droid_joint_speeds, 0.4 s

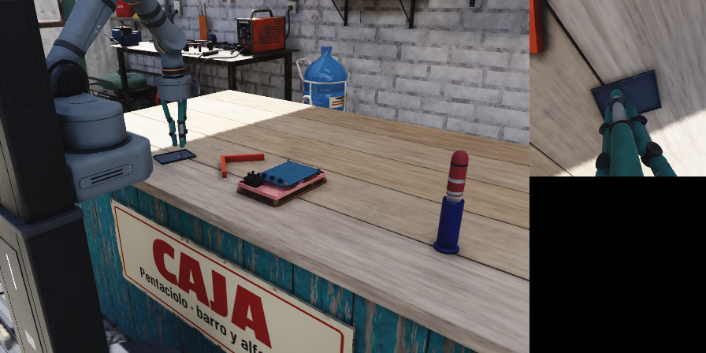R joints -86 79 33 110 -11 43 74, 422 198 814, 0 0 -100, -98 -21 0, 17. Torso joints 675. Base. Camera -362 -892 1242, 67 63 -38, 68 -73 -2

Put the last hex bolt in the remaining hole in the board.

[0.00, -0.01, 0.02, -0.01, 0.00, -0.01, -0.01, 0.87, 0.000, 0.000, 0.000, 0.000]
